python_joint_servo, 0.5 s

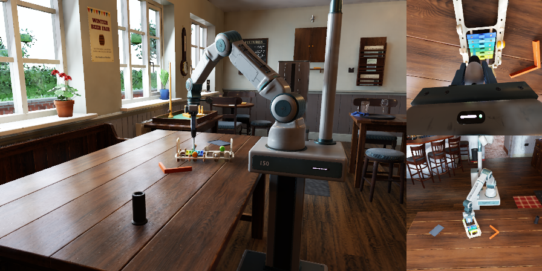R joints 104 42 -20 88 18 52 -59, -206 -507 169, 1 -1 -100, 95 30 1, 34. Torso joints 529. Base. Camera 1313 99 444, -92 -33 -19, -34 94 0
arm.servo_j([1.824, 0.738, -0.355, 1.544, 0.316, 0.914, -1.024])
arm.gripper.move(0.034)
torso.move(0.529)
base.move(0.000, 0.000, 0.000)

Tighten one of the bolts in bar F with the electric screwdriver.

arm.servo_j([1.820, 0.748, -0.356, 1.546, 0.313, 0.905, -1.020])
arm.gripper.move(0.000)
